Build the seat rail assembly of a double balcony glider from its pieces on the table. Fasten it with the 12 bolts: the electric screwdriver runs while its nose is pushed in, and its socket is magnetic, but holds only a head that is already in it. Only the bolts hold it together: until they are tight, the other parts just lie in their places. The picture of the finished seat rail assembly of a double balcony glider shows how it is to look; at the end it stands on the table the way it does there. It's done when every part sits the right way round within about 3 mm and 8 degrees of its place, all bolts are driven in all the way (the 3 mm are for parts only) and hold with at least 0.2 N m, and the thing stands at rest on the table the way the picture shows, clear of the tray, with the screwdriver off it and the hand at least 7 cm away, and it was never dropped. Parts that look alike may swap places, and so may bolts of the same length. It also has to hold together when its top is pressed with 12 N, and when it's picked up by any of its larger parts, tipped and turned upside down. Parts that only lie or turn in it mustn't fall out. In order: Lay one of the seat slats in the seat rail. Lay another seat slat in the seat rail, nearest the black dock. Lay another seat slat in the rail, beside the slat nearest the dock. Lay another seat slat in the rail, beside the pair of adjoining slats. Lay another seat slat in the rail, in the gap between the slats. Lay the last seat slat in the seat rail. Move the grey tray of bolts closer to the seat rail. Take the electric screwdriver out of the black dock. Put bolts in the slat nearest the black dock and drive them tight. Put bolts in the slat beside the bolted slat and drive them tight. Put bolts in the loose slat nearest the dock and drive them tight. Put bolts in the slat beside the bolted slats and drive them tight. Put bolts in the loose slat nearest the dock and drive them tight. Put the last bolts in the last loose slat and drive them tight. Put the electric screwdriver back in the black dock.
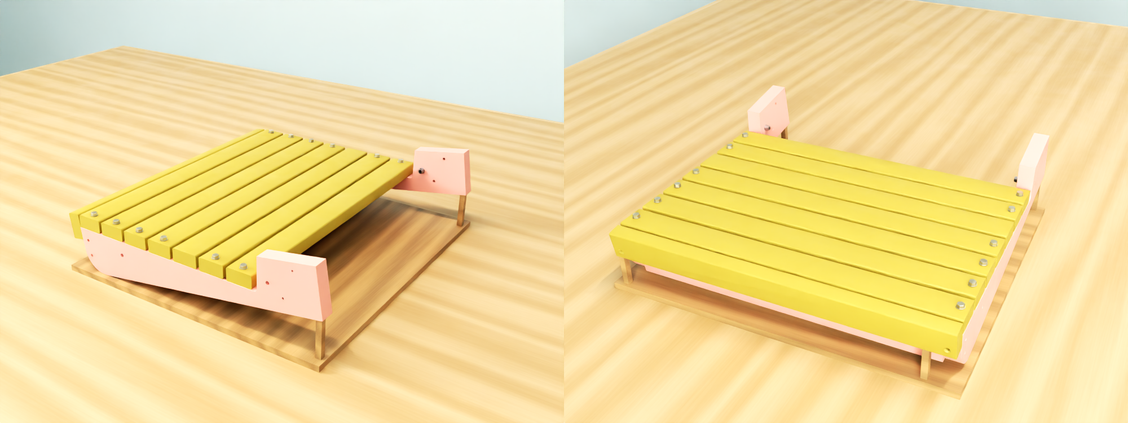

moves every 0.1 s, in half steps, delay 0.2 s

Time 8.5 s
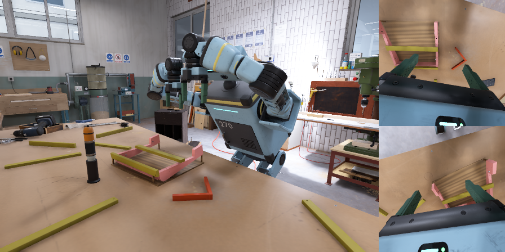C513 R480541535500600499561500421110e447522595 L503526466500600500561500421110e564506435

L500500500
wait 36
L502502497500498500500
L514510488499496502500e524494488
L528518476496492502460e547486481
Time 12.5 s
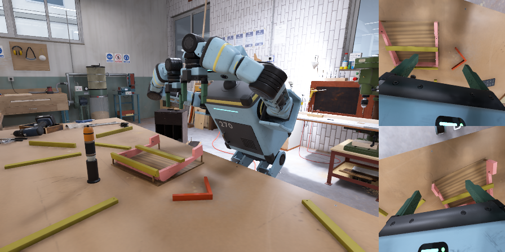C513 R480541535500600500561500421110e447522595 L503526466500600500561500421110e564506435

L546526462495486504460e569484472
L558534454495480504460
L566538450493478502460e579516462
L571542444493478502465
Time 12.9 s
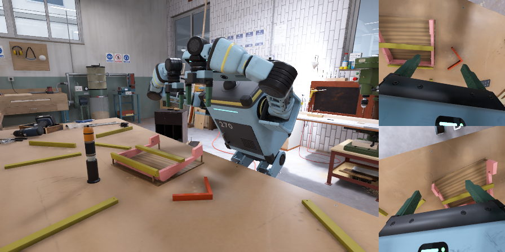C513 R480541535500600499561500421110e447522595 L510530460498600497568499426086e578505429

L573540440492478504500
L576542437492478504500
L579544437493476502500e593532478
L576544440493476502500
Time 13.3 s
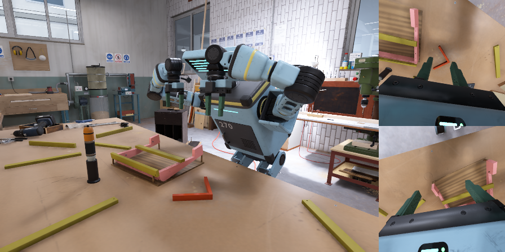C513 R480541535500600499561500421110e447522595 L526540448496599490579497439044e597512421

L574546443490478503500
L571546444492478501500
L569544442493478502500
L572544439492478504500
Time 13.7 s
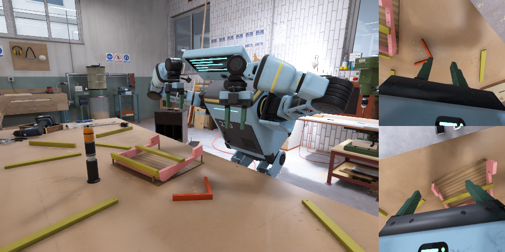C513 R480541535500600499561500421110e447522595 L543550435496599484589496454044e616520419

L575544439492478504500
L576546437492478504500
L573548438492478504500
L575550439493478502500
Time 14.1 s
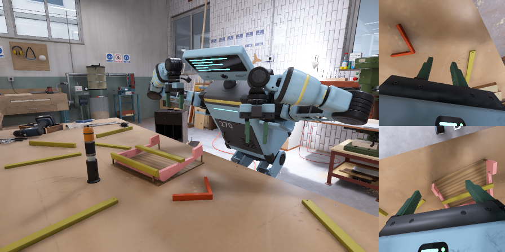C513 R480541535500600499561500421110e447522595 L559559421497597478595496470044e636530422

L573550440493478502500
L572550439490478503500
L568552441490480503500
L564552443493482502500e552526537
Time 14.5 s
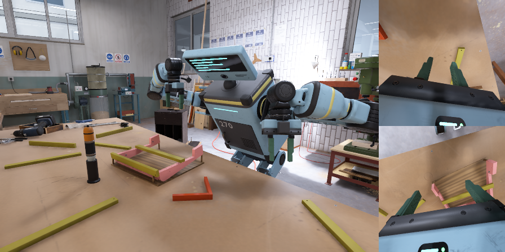C513 R480541535500600499561500421110e447522595 L575570408498596472599498486044e652537430

L557550448495484504500
L546546457496486502500
L527536468496490502500
L514526478
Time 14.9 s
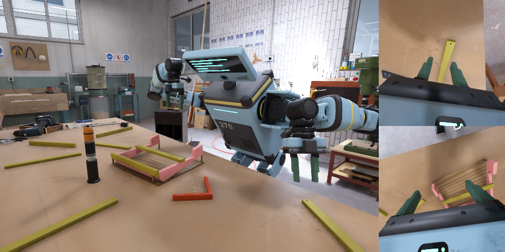C513 R480541535500600500561500421110e447522594 L588582396500595468600499499044e661541437

L507514488498498499500
hold
hold
hold
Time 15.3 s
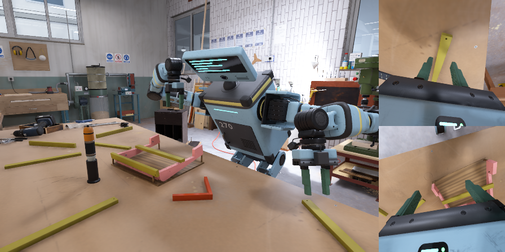C513 R480541535500600500561500421110e447522594 L591586392502594466600499503044e662541438

hold
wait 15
L501502486
L502506468
L501514450
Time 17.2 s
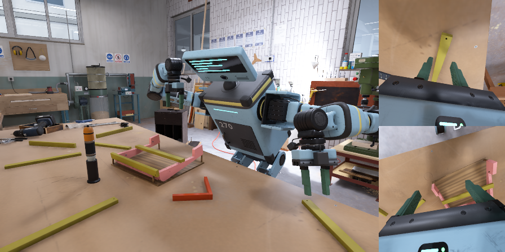C513 R480541535500600500561500421110e447522594 L591586392502594466600499503044e662541438

L499522439499500502500
L498528443
L498532456
L499534474
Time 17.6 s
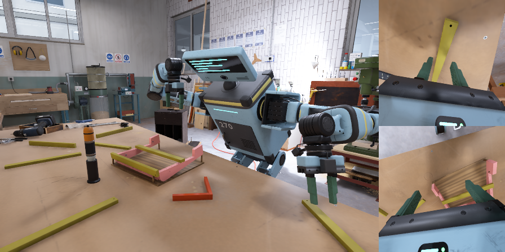C513 R480541535500600500561500421110e447522594 L591590381501594466600500503044e658541435

L502534491
L500526500
L500520500
hold
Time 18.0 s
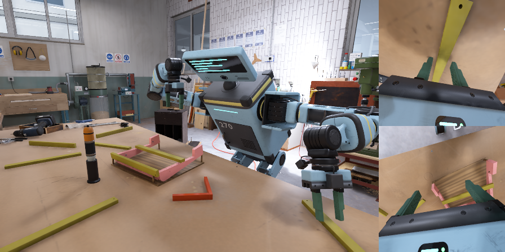C513 R480541535500600500561500421110e447522594 L591597376501594466600500503044e657541434

hold
L500500500500500500460
L500500500500500500460
L500500500500500500463
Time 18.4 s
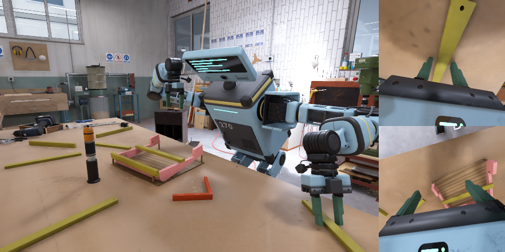C513 R480541535500600500561500421110e447522594 L591599376501594466600500503043e657541434

hold
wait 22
L499490502
L497474500
L495450504500500503500
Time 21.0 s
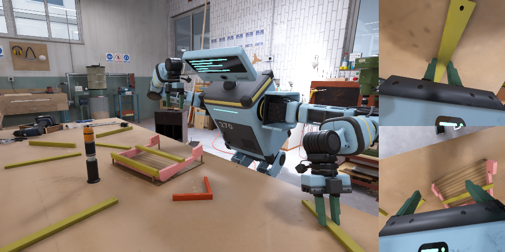C513 R480541535500600500561500421110e447522594 L591599376501594466600500503026e657541434

L494426508502500504500
L486408515505498506500
L473404522508494509500
L462408529510492513500
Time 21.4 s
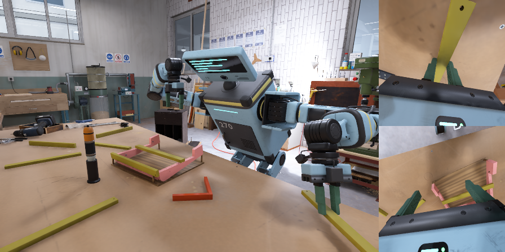C513 R480541535500600500561500421110e447522594 L590586377499594467600502503026e657540434

L458410536512492517500
R499500492500502497500e500494503 L452416543515492519500
R497500480499504492500 L444422550517490521500
R497500465497506485500e502488497 L437430555519490525500
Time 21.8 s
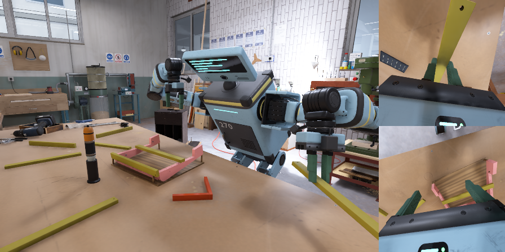C513 R480541535500600500561500421110e447522594 L582566384490596475599513509026e652537430

R499500449495508476460e506480495 L431436560521490526500
R499496439495512471460e507476490 L427442562521488526500e469490484
R496494434494514468460e506486482 L424448563522488527500
R495490431492514468460 L423450562521488529500e479480491
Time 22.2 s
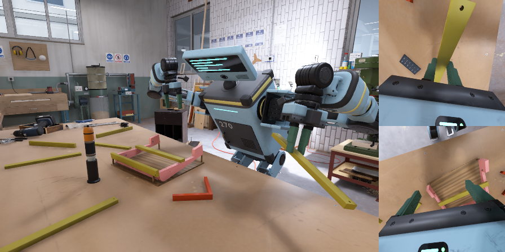C513 R479541526514599497556490418102e448519592 L568552397474596488594528520026e645535426

R495498431493512467464 L424460563521488529500
R496494429492512468500 L423460562521488529500
R498498430493514467500 L424466560521488529500
R499496429493514467500 L424466560521488529500
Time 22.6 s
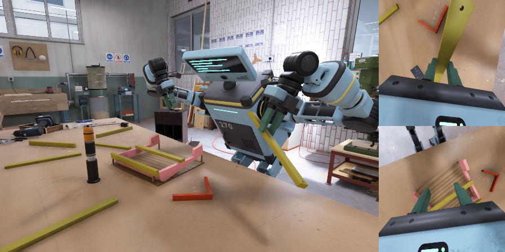C513 R478539511537592490543473414045e448520585 L551541410455589499584542534026e640532424

R499496429493514467500 L428470561521488529500
R500496427493514467500 L428474561521488529500
R500498427492514468500 L431476560521488529500
R501498430493512470500 L431476558521488529500e484492495
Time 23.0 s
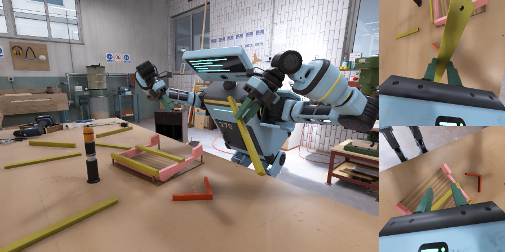C513 R478538495558579481525460412044e450526575 L535534424437578508570552549026e635531422

R501496430494512468500 L429476556521488529500
R503492427493514467500 L428476558521488529500
R506494424493516467500 L427480560521488529500
R507490425493514467500 L428480558521488529500e462494491
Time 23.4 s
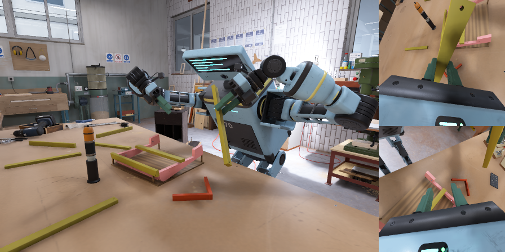C513 R478537479573562472506453412044e453531564 L519529436422562513554555563026e629530420

R508492428493512467500 L429480556521488529500
R509492429493512470500 L434484553518488526500
R514494433494512475500 L445490546516490522500
R520492447496510482500 L458492536513492520500e465498496
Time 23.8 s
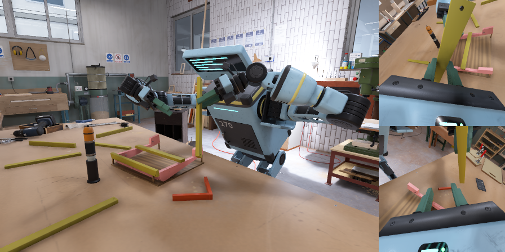C513 R480536463583541461485450415044e459536553 L504525449410542513536553576026e620529418

R524496465499506489500 L471494525509494514500
R518496483 L482494517
R509496494 L494496508502500504500
hold
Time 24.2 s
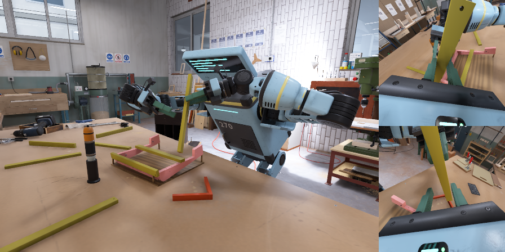C513 R484535453585530456474450417044e463538547 L495523456405530511526550582026e613529417

hold
hold
hold
hold
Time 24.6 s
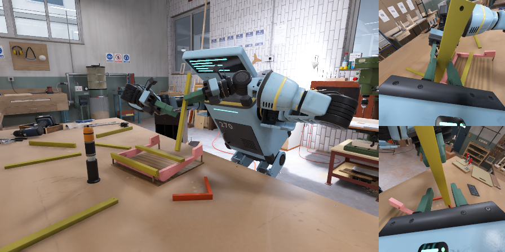C513 R485534453585530456474450417044e463538547 L495523457405529512525550583026e613529417

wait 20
R507496500
R520490500
R528490499 L500500500
R529494495
R525500494
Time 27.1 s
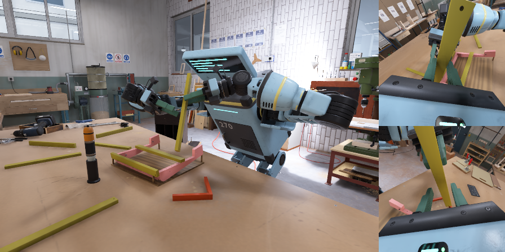C513 R488533453585530456474450417044e462538548 L495523457405529512525550583026e613529417

R518502496
R511502499
hold
hold
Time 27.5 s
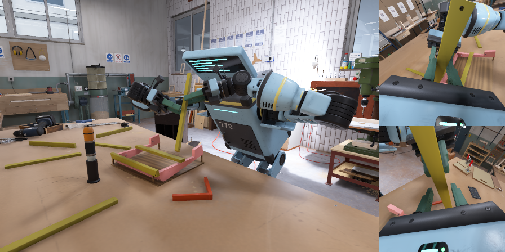C513 R492533452585530456474450417044e462539548 L495523457405529512525550583026e613529417

R500498500499500502460
R500498500499500502460
R500500500500500500460
R499500502500500500471
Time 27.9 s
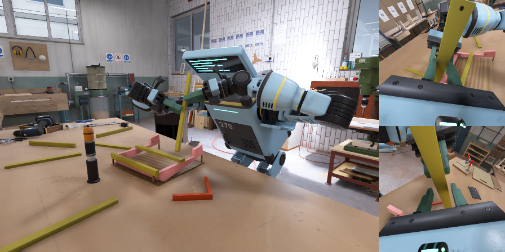C513 R493533452584530456474450418029e462539548 L495523457405529512525550583026e613529417

hold
hold
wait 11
L500498497500498500522
hold
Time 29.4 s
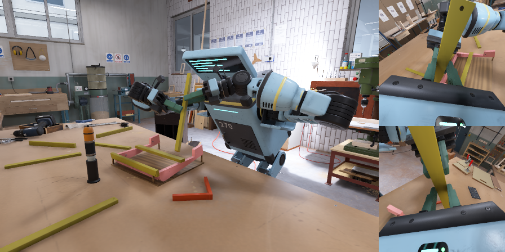C513 R493533452584530455474450418026e462539548 L495523457405529512526550583026e613529417

R500500500
L500502503
hold
hold
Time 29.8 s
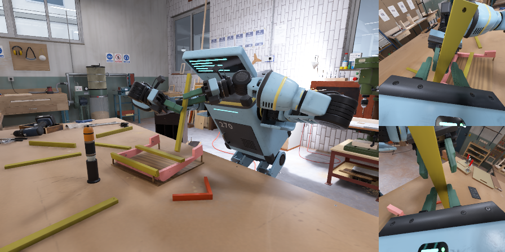C513 R493533452584530456475450417026e462539548 L495523456405529511525550583048e613529417

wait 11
L501500498
L514500495
L530502490
R488500506502502501500 L548506474499498494500
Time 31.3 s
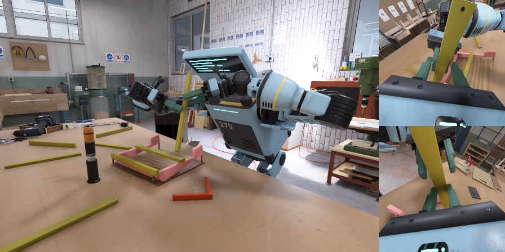C513 R493533452584530456475450417026e462539548 L495523456405529511525550583048e614529417

R473500512505504506500 L560514458497496488500
R468502518510510513500 L568522444495492481500
R469504524514516518500 L571530431491488476500
R471506528517518523500 L567534426491486473500
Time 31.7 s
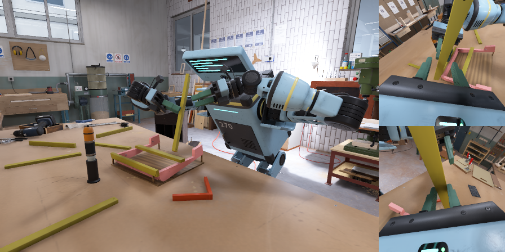C513 R489533454582534454474451417026e460537551 L506526450407535509526550583048e628531419

R474510528519518525500 L559536427492486471500
R478510529519520525500 L552538429493486470500
R478510531519520525500 L547536432493486470500
R478510531521520526500 L542530442493486472500
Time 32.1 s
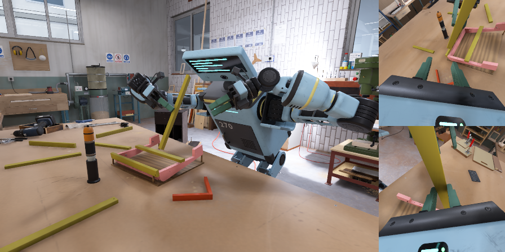C513 R483535459568554450470457415026e455530560 L520533434415553497528549583048e637533423

R480512533521518526500 L538524451493488477500
R484514531519518525500 L528518463493492482500
R485516529519520525500 L518514473497494488500
R485516529519520525500e503454522 L508508486
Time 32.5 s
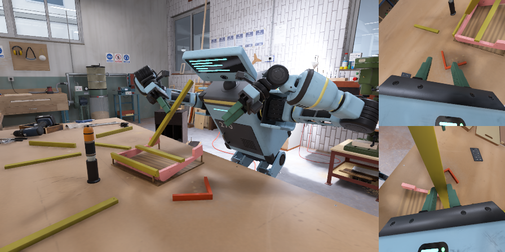C513 R479538466548572450465464414026e453522567 L529539422428568487529548583048e639533423

R484518531521520526500
R487518530519518527500
R488522529519518525500
R487522530519520525500
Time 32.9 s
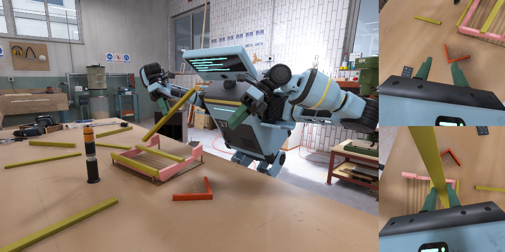C513 R475542473525586456458469415026e454513571 L531540419431570485530547583048e639533424

R486524532519520525500 L500500500
R488526531521520526500
R490528530521520526500
R488532529519518525500
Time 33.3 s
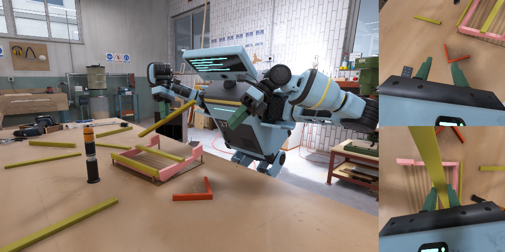C513 R472547479502594467451473417026e457506572 L531541419431570485530547583048e639533423

R487534530519518525500
R487542530521520526500e513494483
R490546530519520525500e511506476 Le500498500
R491562531519518525500
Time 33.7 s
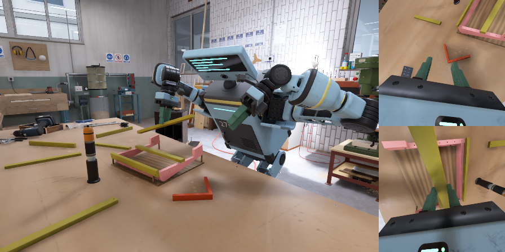C513 R470554486480596483444474421026e460503569 L531541419431570485530547583048e639533423

R493576532517518523500
R497582523514514518500
R499576512509508512500
R502560504505504506500
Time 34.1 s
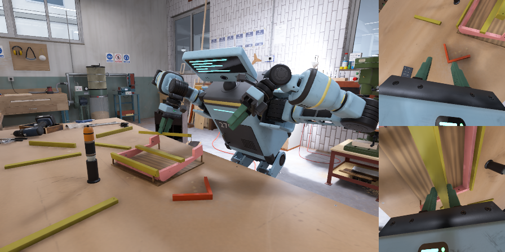C513 R468569492462592500438474426026e461506563 L531541419431570485530547583048e639533424

R503540500
R503520500
hold
hold
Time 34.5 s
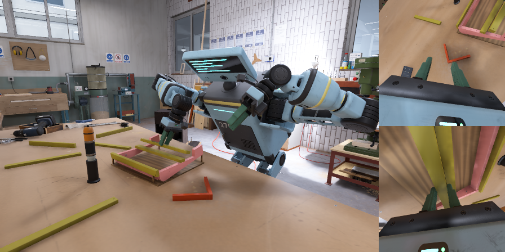C513 R468581493458591504437474427026e461511559 L531541419431570485530547583048e639533424

hold
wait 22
R499500502
R495502504
R492506504
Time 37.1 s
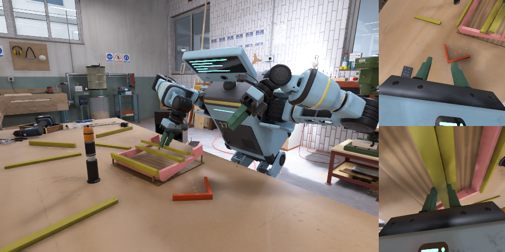C513 R468581493458591504437474427026e461511559 L531541419431570485530547583048e639533424

R495508504
R499506502
R500506500
R500506500
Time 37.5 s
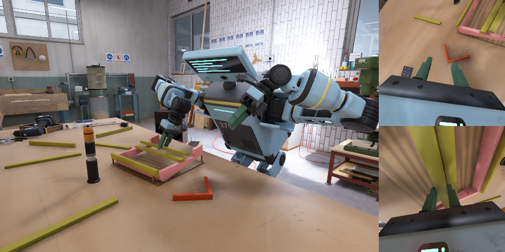C513 R467582494458591504437474427026e460511560 L531541419431570485530547583048e639533424

R499508502
R499508502
R500506500
R500504500
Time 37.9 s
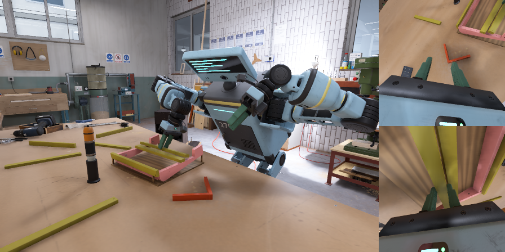C513 R467584494458591504437474427026e460512560 L531541419431570485530547583048e639533424

R500504500
R498504499
R498504499
R500504500
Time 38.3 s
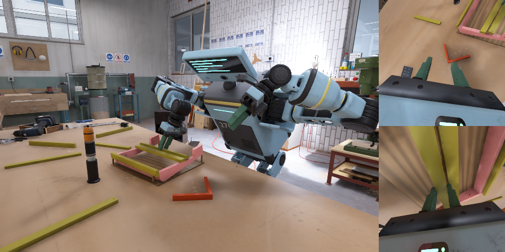C513 R467585494458591504437474427026e460513560 L531541419431570485530547583048e639533424

hold
hold
R500500500
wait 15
R501500498
R504500498
R504500498
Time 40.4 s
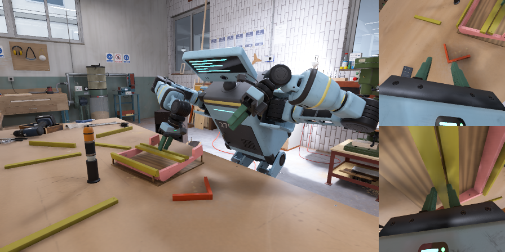C513 R467585494458591504437474427026e460513559 L531541419431570485530547583048e639533424

hold
R501500498500500500514
R500500500500500500507
R500500500
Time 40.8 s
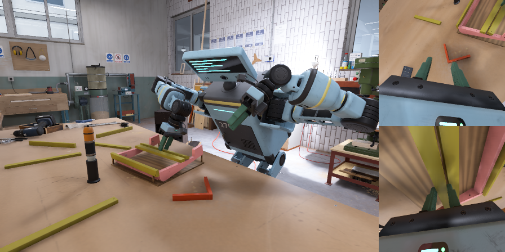C513 R467585493458591504437474427027e460513559 L531541419431570485530547583048e639533424

hold
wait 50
R500496500
R500482500
R496464502500500500511
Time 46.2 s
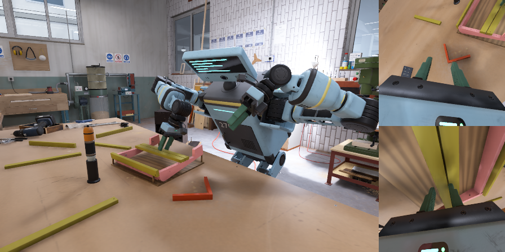C513 R467585493458591504437474427033e460513559 L531541419431570485530547583048e639533424

R485442506502496501500
R471430511504492501500
R448444525506486502500
R425470538506480502500
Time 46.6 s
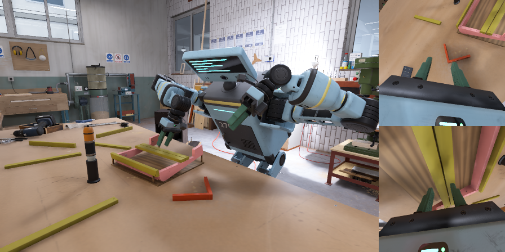C513 R465576494458590504439474425044e460508563 L531541419431570485530547583048e639533424

R420496545506476502500
R426512544508478503500e477506560
R440518535505484504500
R455514523503488502500
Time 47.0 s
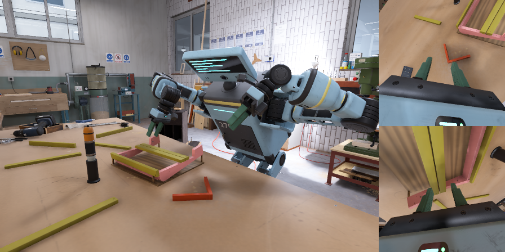C513 R450571502456590501451477416044e454508577 L531541419431570485530547583048e639533424

R476508512
hold
R500500500
hold
